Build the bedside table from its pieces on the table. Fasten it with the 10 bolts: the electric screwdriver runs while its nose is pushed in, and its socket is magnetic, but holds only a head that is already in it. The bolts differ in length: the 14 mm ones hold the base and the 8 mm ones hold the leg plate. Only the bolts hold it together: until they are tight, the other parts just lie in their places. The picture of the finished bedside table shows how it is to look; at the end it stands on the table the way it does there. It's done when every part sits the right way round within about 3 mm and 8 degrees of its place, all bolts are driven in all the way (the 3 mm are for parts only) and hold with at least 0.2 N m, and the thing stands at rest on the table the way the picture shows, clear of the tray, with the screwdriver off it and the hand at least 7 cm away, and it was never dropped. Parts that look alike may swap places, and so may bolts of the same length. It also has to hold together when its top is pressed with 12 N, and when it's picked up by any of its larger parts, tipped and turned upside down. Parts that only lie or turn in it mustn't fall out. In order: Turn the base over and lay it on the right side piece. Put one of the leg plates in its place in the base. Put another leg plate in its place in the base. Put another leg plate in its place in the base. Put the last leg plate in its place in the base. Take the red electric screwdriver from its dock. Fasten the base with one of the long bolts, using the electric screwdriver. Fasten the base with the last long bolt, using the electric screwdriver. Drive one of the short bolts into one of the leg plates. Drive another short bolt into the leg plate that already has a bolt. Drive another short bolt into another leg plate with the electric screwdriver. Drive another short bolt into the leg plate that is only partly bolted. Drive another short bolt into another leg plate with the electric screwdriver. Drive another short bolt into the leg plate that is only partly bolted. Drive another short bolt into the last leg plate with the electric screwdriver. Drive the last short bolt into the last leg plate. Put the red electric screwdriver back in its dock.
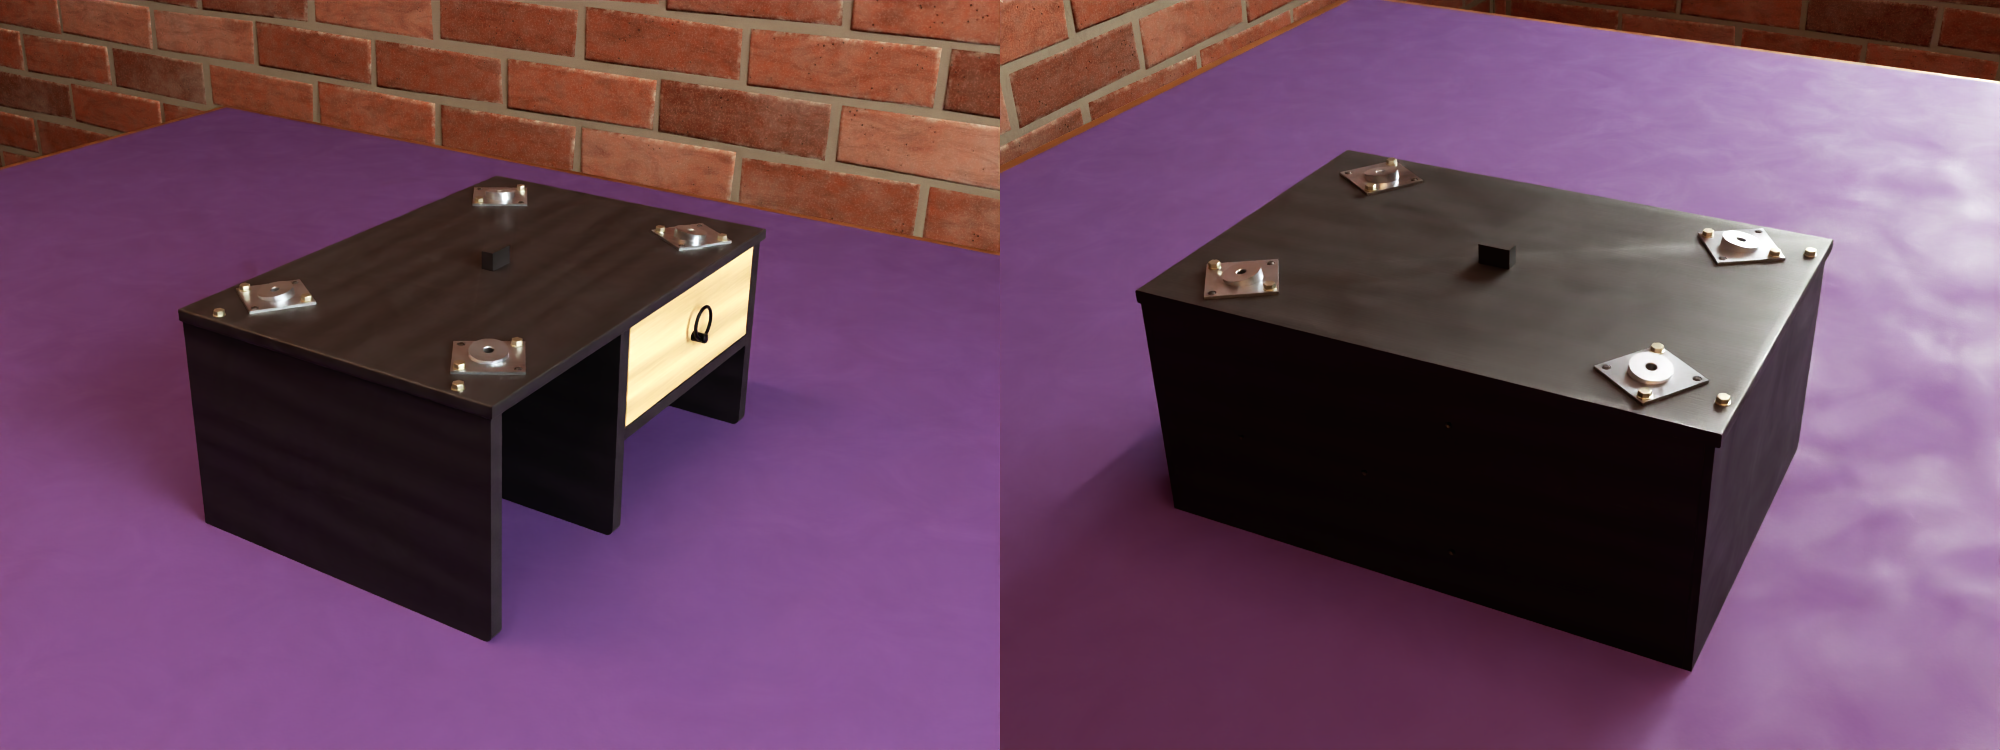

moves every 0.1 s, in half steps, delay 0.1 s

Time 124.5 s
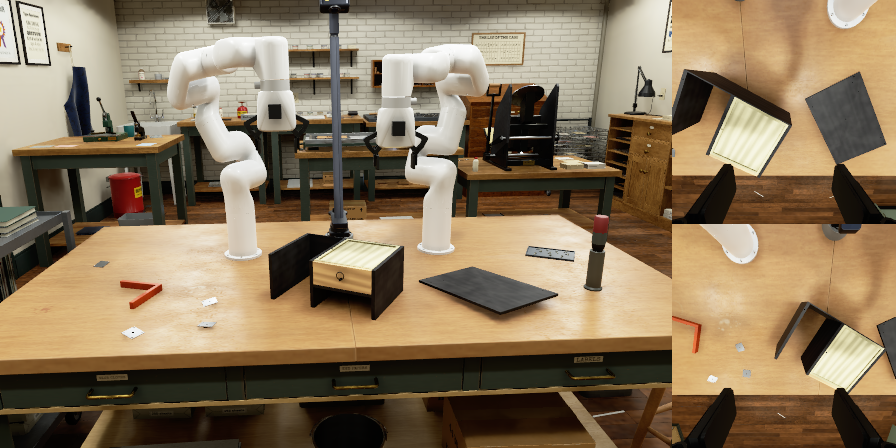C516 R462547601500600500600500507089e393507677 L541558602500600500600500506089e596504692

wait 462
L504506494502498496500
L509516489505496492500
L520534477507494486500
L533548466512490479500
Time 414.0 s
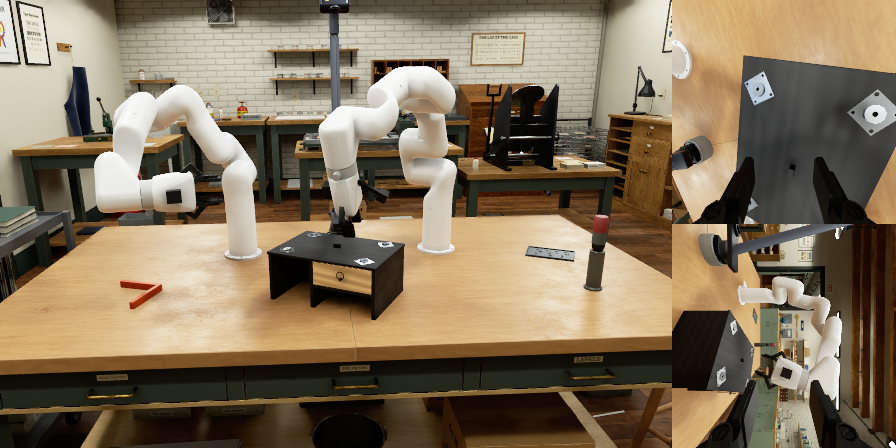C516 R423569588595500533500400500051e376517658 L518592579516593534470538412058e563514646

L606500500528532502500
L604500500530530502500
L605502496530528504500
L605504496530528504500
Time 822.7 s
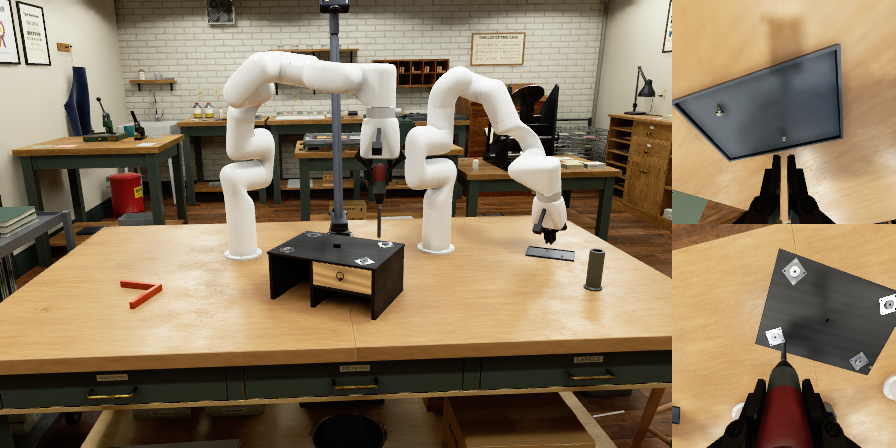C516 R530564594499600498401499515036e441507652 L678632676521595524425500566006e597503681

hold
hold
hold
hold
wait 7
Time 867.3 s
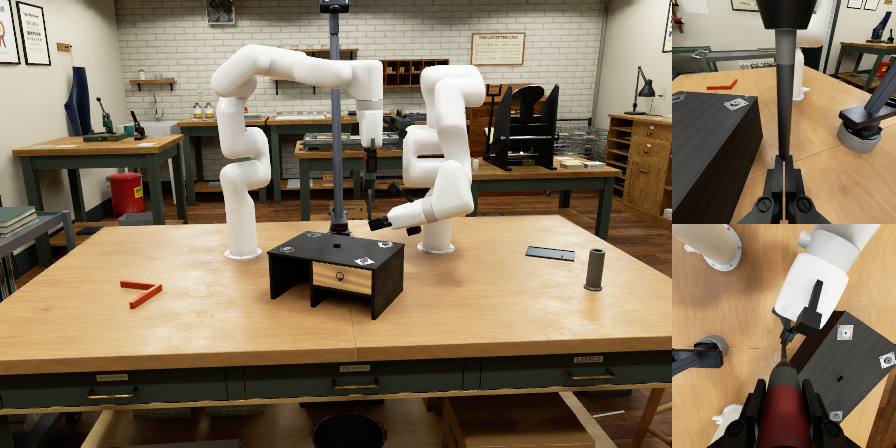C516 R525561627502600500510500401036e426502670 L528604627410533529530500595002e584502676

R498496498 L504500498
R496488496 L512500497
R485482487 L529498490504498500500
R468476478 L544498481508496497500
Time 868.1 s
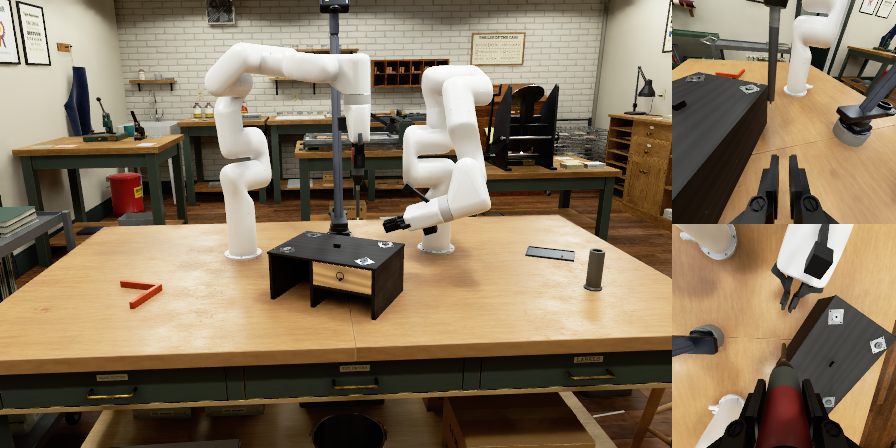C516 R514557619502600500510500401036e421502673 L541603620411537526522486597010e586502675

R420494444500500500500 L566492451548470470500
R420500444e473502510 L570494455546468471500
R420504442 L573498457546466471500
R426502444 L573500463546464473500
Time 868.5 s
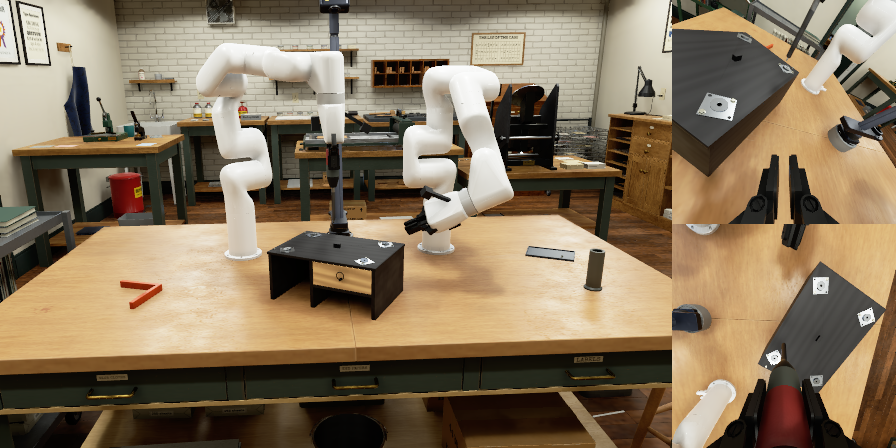C516 R496556607502600500510500401036e415502677 L555602610414547520494451587010e587502674

R422504446 L577500466546462473500
R422508446 L578502470544462475500
R424514446 L580502476542460477500
R426514446 L586504480542456477500
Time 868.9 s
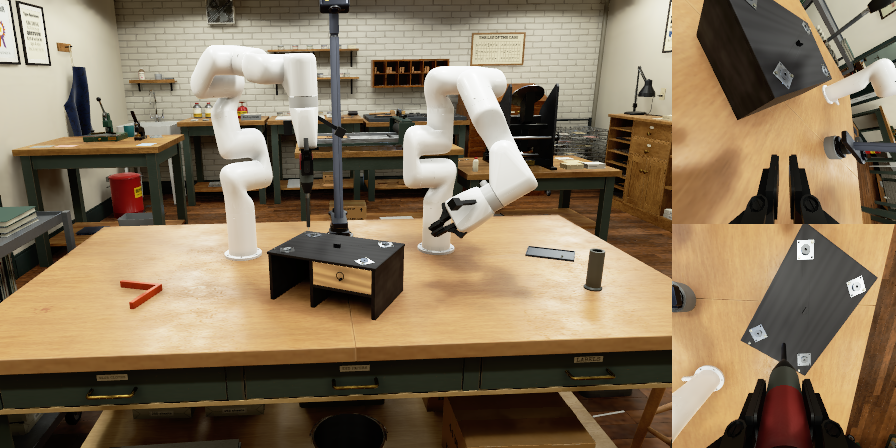C516 R480558595502600500510500401036e412503678 L572602602420557516461430559010e589503671

R435514453 L585508486542456477500
R449520462 L589508491542456477500
R468520478 L589508497538454479500
R487512491 L590510501538452481500
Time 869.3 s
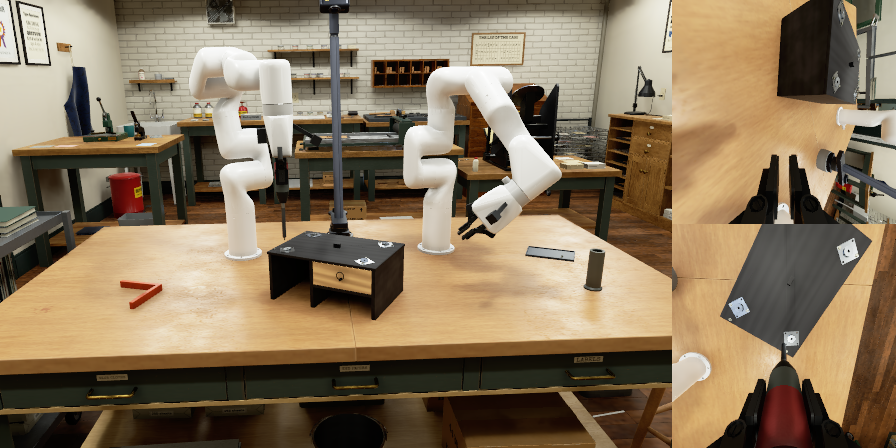C516 R464562584502600500510500401036e412502677 L594603598427568508433427512010e592503669

R496504496 L592512507537452483503
L589512511535450483503
L591512515533448482503
L587514523533448484495
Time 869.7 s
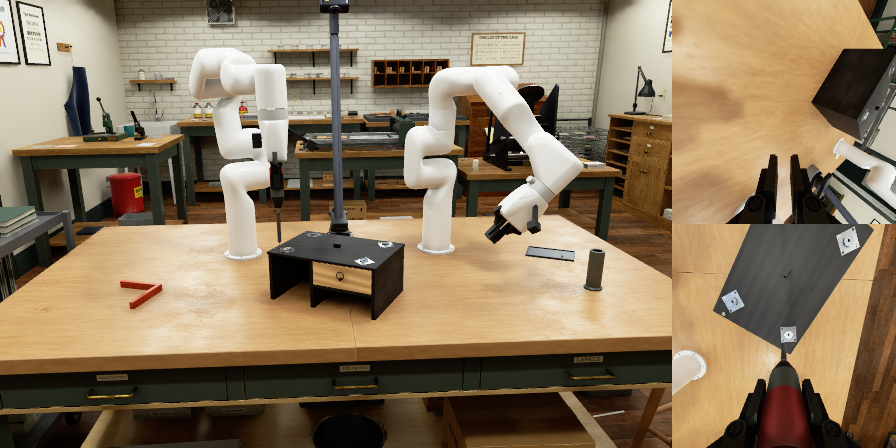C516 R463564583502600500510500401036e412502677 L611606600434575503428437471013e594504668

L590516529531446484500
L590516531529446484500
L587518539529444486500
L587520545527442488500
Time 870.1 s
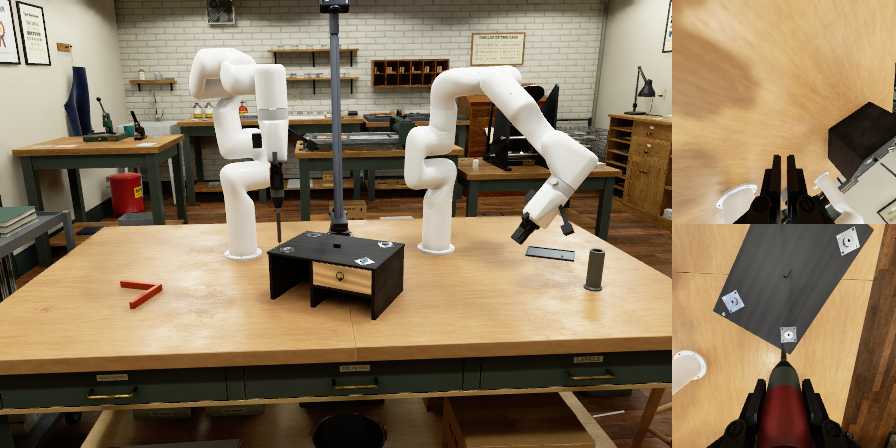C516 R463564583502600500510500401036e412502677 L631609605443582496442457431006e596504668

L584522550525442490500
L578522556525444490500
L575522566523442490500
L569522571519442491500
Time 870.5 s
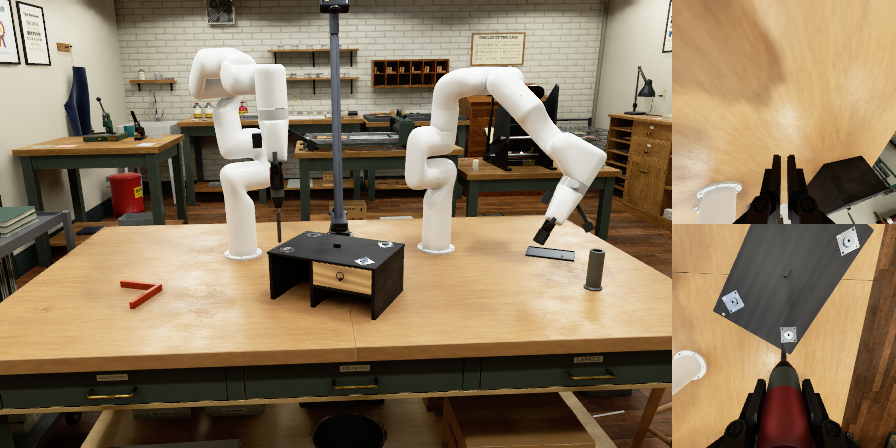C516 R463564583502600500510500401036e412502677 L650614616453587490476477406006e599505668

L564524577517444493500
L564526579517442493500
L560530579516442495500e513504493
L558532577514440495500
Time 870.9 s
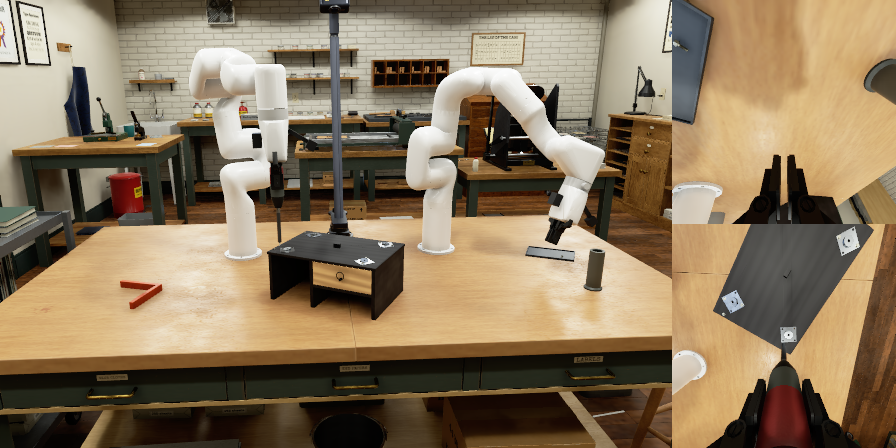C516 R463564583502600500510500401036e412502677 L664619633463591484519491402006e601505670

L553532570512442495500
L551534570510444497500
L540536555508452497500
L527536536506466496500
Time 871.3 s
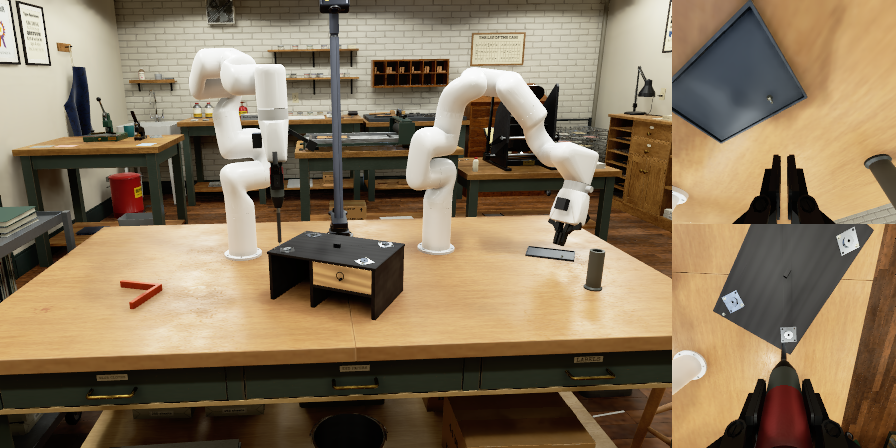C516 R463564583502600500510500401036e412502677 L678627651475594478563499423006e607507665

L511528513502484498500
L502518504
L498508498
L496504498
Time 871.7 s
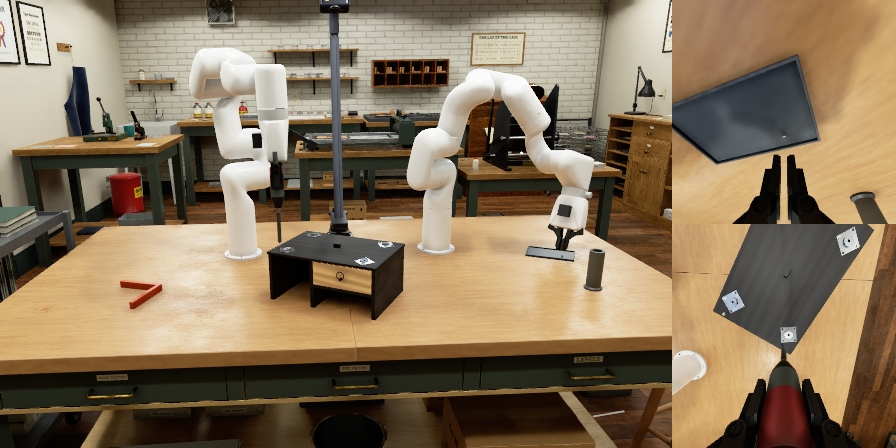C516 R463564583502600500510500401036e412502677 L680632654478595477572500431006e610509663

hold
hold
hold
hold
hold
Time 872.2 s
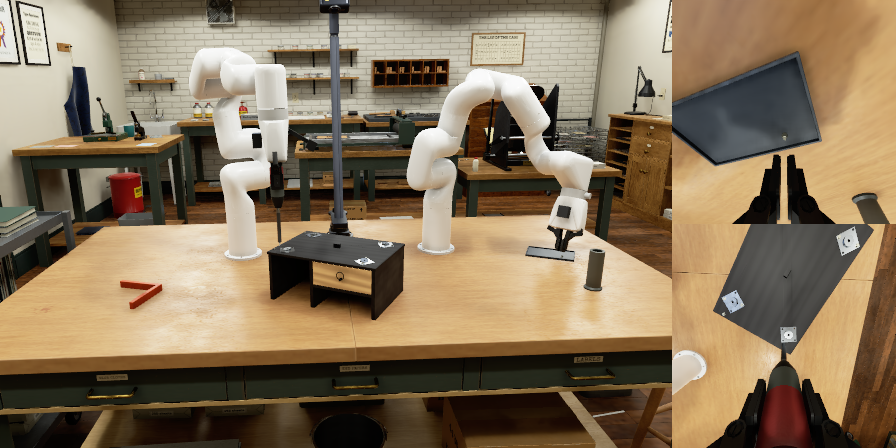C516 R463564583502600500510500401036e412502677 L680633654478595477572500430006e610509663

hold
hold
hold
hold
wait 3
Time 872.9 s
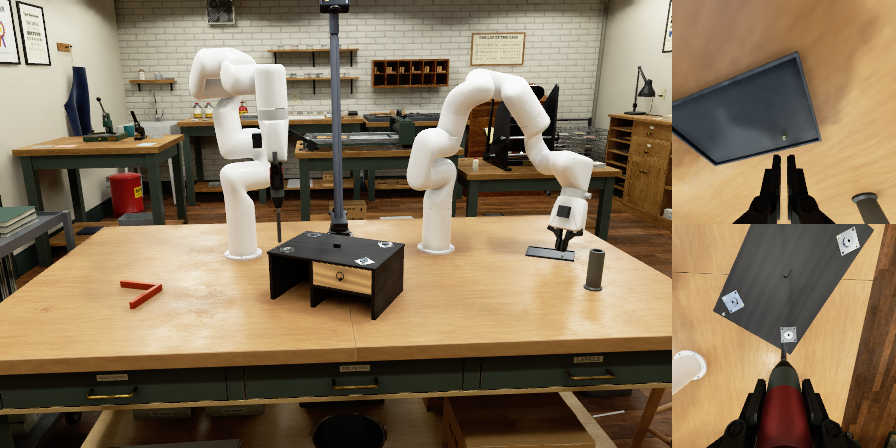C516 R463564583502600500510500401036e412502677 L680633654478595477572500430006e609509663

hold
hold
hold
hold
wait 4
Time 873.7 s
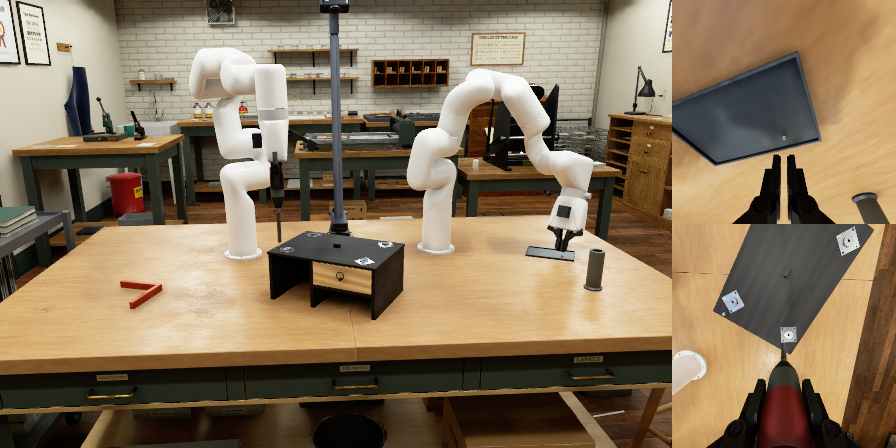C516 R463564583502600500510500401036e412502677 L680633654478595477572500430006e609509663

hold
hold
hold
hold
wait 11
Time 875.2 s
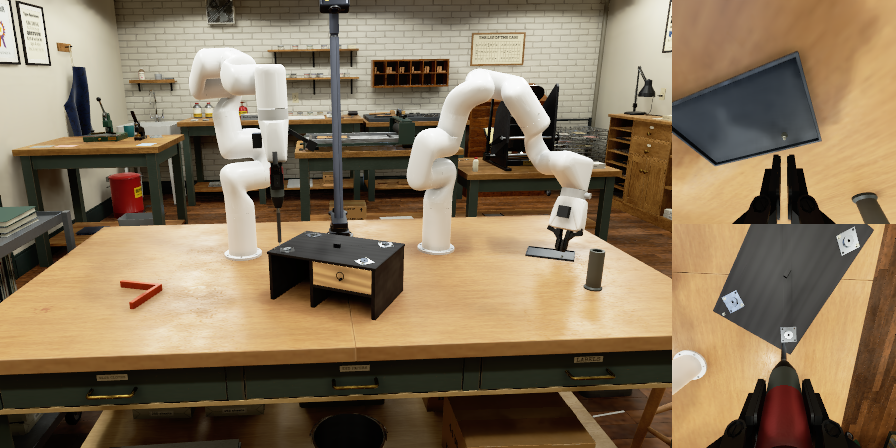C516 R463564583502600500510500401036e412502677 L680633654478595477572500430006e609509663

hold
hold
hold
hold
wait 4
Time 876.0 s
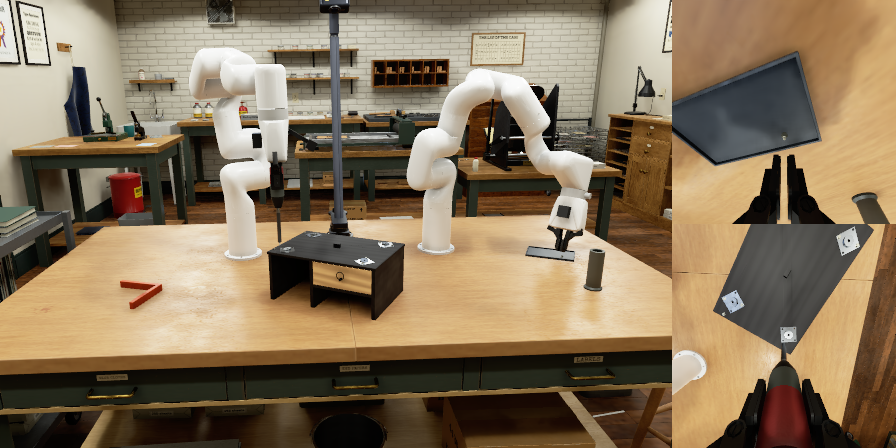C516 R463564583502600500510500401036e412502677 L680633654478595477572500430006e609509663

hold
hold
hold
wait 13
R500500502 L500504500
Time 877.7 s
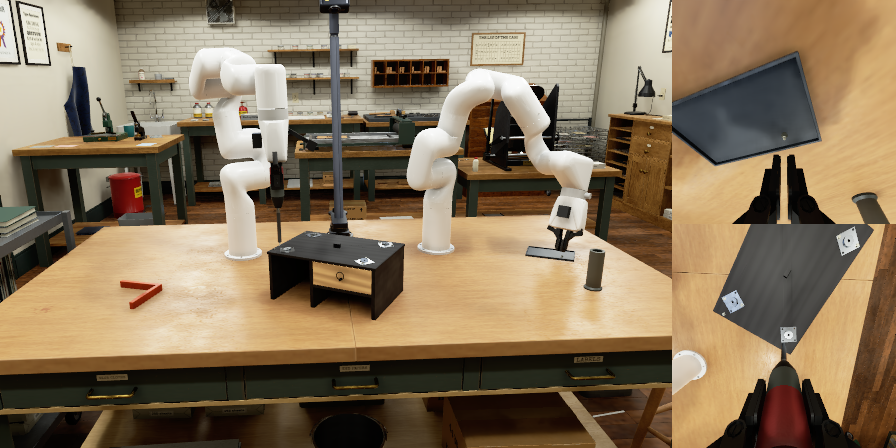C516 R463564583502600500510500401036e412502677 L680633654478595477572500430006e609509663

R502502502 L502510500
R504506500 L502516498
R506508500 L500516498502498500500
R504508502 L500512500
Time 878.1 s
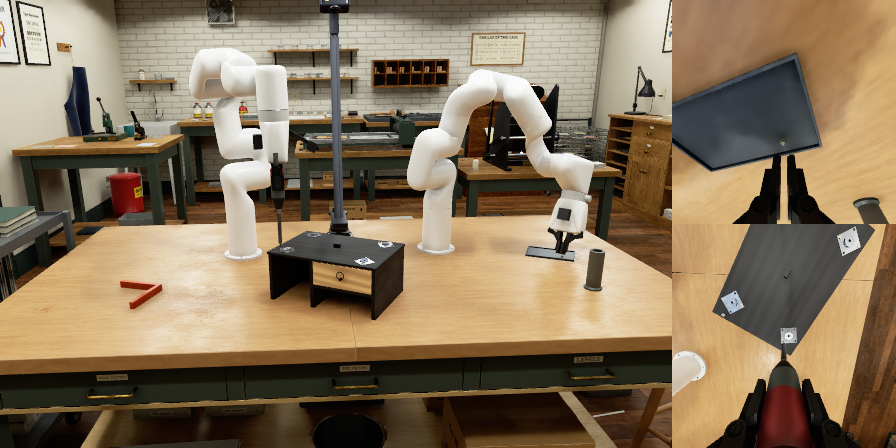C516 R464565583502600500510500401036e412502677 L680635654478595477572500430006e611510662

R502504500 L500510500
R500502500 L500508502
R498500500 L500506502500500498500
R498500500 L502504504502500496500
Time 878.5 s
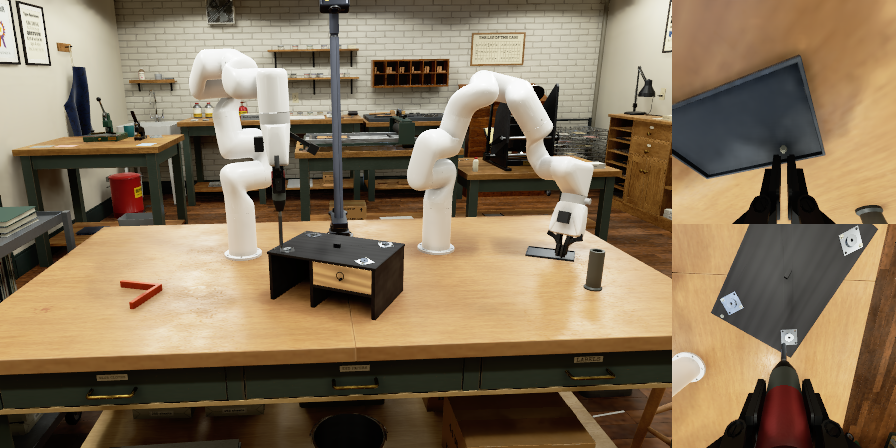C516 R464566583502600500510500401036e412502677 L680637654479595478572500431006e612511660

R500500498 L506502504504500494500
R502498498 L508500507506500494500
R504498500 L505504508506500494500
R504498502 L506504506506500494500
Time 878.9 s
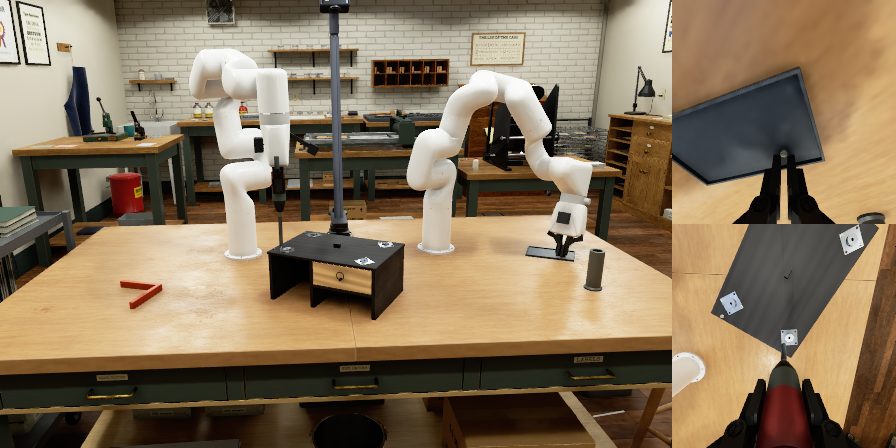C516 R464566583502600500510500401036e412502677 L681638655482597481572500431006e611510660

R500498504 L506504506507500492500
R498498504 L506502502507500492500
R496498500 L504502502504500496500
R496500496 L502502500
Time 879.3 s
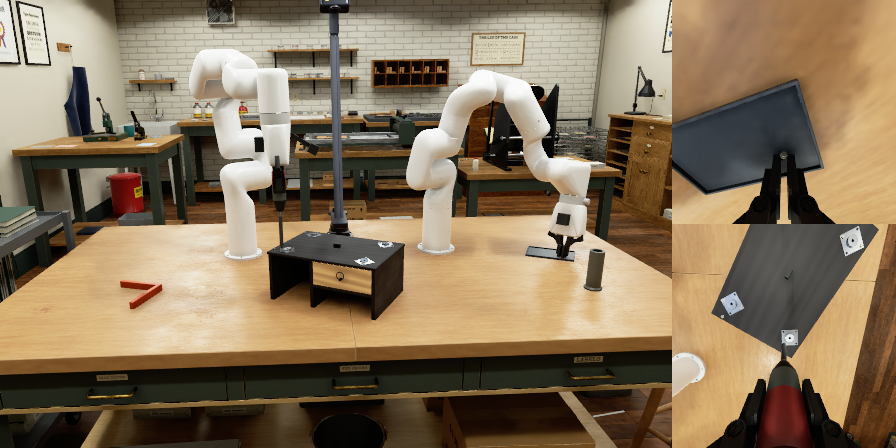C516 R464566584502600500510499401036e412503678 L682638656486598486572500431006e610510660

R500498494 L502502502
R504498496 L502502502500500500495
R506496500 L502502502
R506498504 L502502502
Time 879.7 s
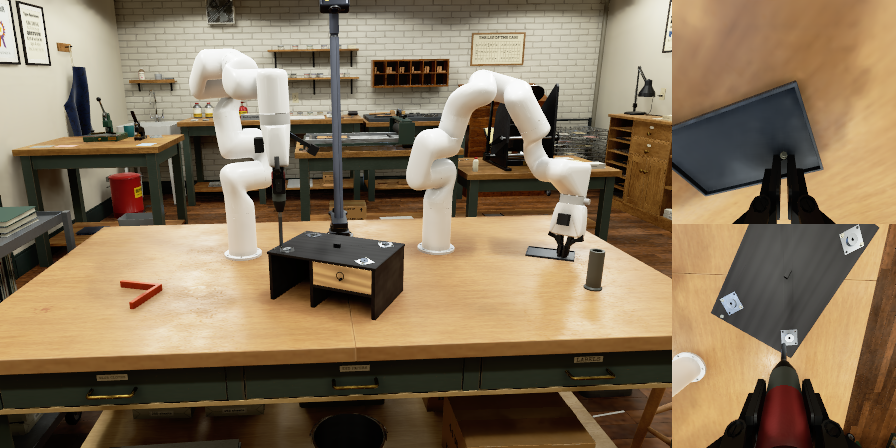C516 R464566583502600501510500401036e412502677 L683638656486598486572500431006e610510660

R500500504
hold
hold
R498498500500500498500
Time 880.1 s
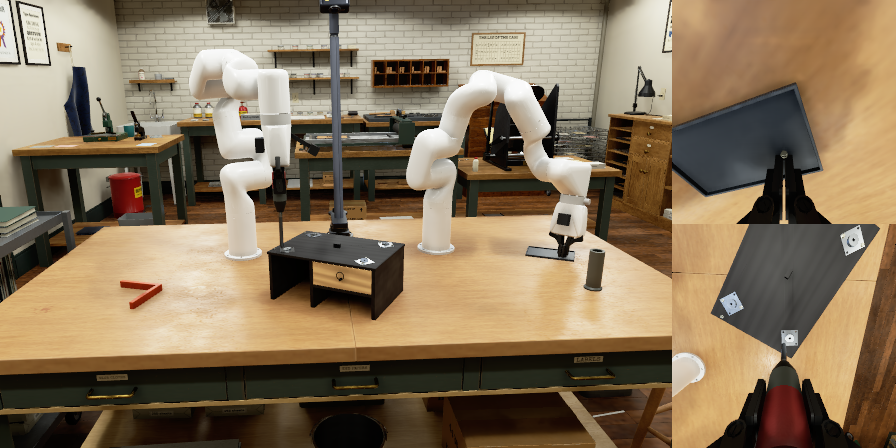C516 R465567584502600500510500401036e412502677 L683638657486598486572500431002e611510660

hold
hold
hold
hold
L500502500
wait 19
R500500500
R500506500
